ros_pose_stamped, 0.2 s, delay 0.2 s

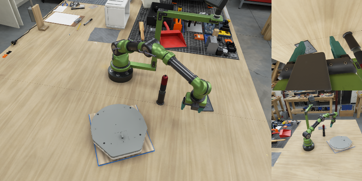R 308 449 115, -30 2 -95, -3 -100 -1, 77. Camera 1027 251 896, -71 -10 -70, -18 98 5
pose: {position: {x: 0.3075, y: 0.4491, z: 0.1151}, orientation: {x: -0.988, y: 0.017, z: 0.153, w: 0.005}}
gripper: {position: 0.0765}

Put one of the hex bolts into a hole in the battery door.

pose: {position: {x: 0.2219, y: 0.5036, z: 0.0996}, orientation: {x: -0.978, y: 0.080, z: 0.191, w: 0.021}}
gripper: {position: 0.0885}
